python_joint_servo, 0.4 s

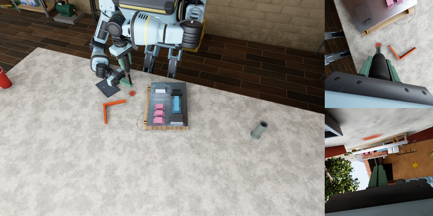R joints 49 27 -39 104 103 -42 113, 471 5 81, 18 98 -9, -98 18 0, 2. L joints 131 15 -87 95 -79 95 -29, 472 13 235, 0 0 -100, 94 -33 0, 37. Torso joints 374. Base. Camera 1093 458 857, -55 -23 -81, -34 94 -3
right.servo_j([0.852, 0.478, -0.674, 1.815, 1.794, -0.727, 1.976])
right.gripper.move(0.002)
left.servo_j([2.281, 0.263, -1.516, 1.657, -1.374, 1.663, -0.501])
left.gripper.move(0.037)
torso.move(0.374)
base.move(0.000, 0.000, 0.000)

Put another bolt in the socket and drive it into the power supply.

right.servo_j([0.852, 0.477, -0.672, 1.815, 1.798, -0.728, 1.972])
right.gripper.move(0.000)
left.servo_j([2.248, 0.264, -1.473, 1.663, -1.402, 1.697, -1.073])
left.gripper.move(0.027)
